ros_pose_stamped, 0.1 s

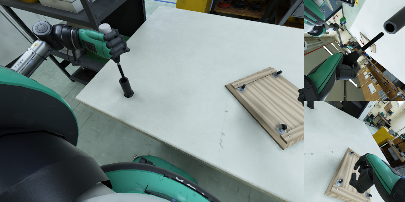R 468 -270 145, 0 0 -100, 71 70 0, 3, tips 17 34 106, 18 60 108, 6 44 74, -10 40 66, -22 39 59. L 429 292 250, 90 -42 -10, 43 89 14, 0, tips 34 -64 102, 20 -39 66, 5 -37 66, -10 -34 62, -22 -32 59. Base. Head 27 52. Camera 125 34 505, 43 28 -86, 45 -89 -6
right_pose: {position: {x: 0.4682, y: -0.2703, z: 0.1454}, orientation: {x: -0.385, y: -0.923, z: 0.002, w: 0.001}}
right_gripper: {position: 0.0027}
right_thumb: {thumb_x: 0.0174, thumb_y: 0.0341, thumb_z: 0.1059}
right_index: {index_x: 0.0184, index_y: 0.0599, index_z: 0.1076}
right_middle: {middle_x: 0.0061, middle_y: 0.0437, middle_z: 0.0744}
right_ring: {ring_x: -0.0097, ring_y: 0.0402, ring_z: 0.0658}
right_little: {little_x: -0.0216, little_y: 0.0387, little_z: 0.0593}
left_pose: {position: {x: 0.4287, y: 0.2922, z: 0.2502}, orientation: {x: 0.212, y: 0.711, z: -0.100, w: 0.663}}
left_gripper: {position: 0.0000}
left_thumb: {thumb_x: 0.0345, thumb_y: -0.0643, thumb_z: 0.1021}
left_index: {index_x: 0.0199, index_y: -0.0389, index_z: 0.0660}
left_middle: {middle_x: 0.0055, middle_y: -0.0373, middle_z: 0.0664}
left_ring: {ring_x: -0.0098, ring_y: -0.0335, ring_z: 0.0619}
left_little: {little_x: -0.0220, little_y: -0.0324, little_z: 0.0589}
base: {forward: 0.0000, left: 0.0000, turn_left: 0.000}
head: {pan: 0.471, tilt: 0.908}

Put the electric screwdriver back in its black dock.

right_pose: {position: {x: 0.4680, y: -0.2706, z: 0.1453}, orientation: {x: -0.385, y: -0.923, z: 0.001, w: 0.001}}
right_gripper: {position: 0.0030}
right_thumb: {thumb_x: 0.0175, thumb_y: 0.0339, thumb_z: 0.1060}
right_index: {index_x: 0.0183, index_y: 0.0600, index_z: 0.1076}
right_middle: {middle_x: 0.0057, middle_y: 0.0444, middle_z: 0.0736}
right_ring: {ring_x: -0.0098, ring_y: 0.0403, ring_z: 0.0656}
right_little: {little_x: -0.0215, little_y: 0.0387, little_z: 0.0593}
left_pose: {position: {x: 0.4289, y: 0.2922, z: 0.2465}, orientation: {x: 0.213, y: 0.712, z: -0.100, w: 0.661}}
left_thumb: {thumb_x: 0.0345, thumb_y: -0.0656, thumb_z: 0.1023}
left_index: {index_x: 0.0207, index_y: -0.0467, index_z: 0.0566}
left_middle: {middle_x: 0.0055, middle_y: -0.0453, middle_z: 0.0605}
left_ring: {ring_x: -0.0098, ring_y: -0.0415, ring_z: 0.0559}
left_little: {little_x: -0.0212, little_y: -0.0393, little_z: 0.0489}
base: {forward: 0.0000, left: 0.0001, turn_left: 0.000}
